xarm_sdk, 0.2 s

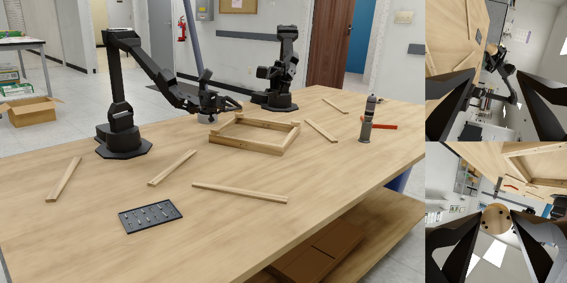R 413 -205 201, 38 90 -20, -89 29 -36, 40. L 364 -2 240, 22 -97 -10, 16 -7 98, 59. Camera 1199 -961 512, -71 59 -37, 64 77 0
right.set_servo_cartesian([413.3, -204.9, 201.1, -119.2, 65.7, -49.6])
right.set_gripper_position(513)
left.set_servo_cartesian([364.0, -1.6, 239.8, 95.9, 8.3, 13.5])
left.set_gripper_position(764)

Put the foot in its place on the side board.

right.set_servo_cartesian([399.8, -164.0, 211.2, -116.0, 72.3, -46.5])
right.set_gripper_position(384)
left.set_servo_cartesian([363.8, -1.5, 239.6, 95.9, 8.2, 13.5])
